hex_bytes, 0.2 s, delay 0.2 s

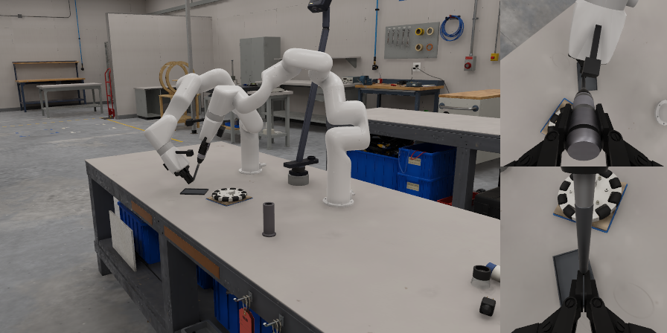R -288 509 1897, 59 80 -13, -39 15 -91, 2. L -202 359 1836, -35 89 30, 21 -23 95, 34. Camera 1344, -1 24 97, 100 2 0

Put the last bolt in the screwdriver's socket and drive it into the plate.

80981A80088A8047C5FFF800800800800800800FE9
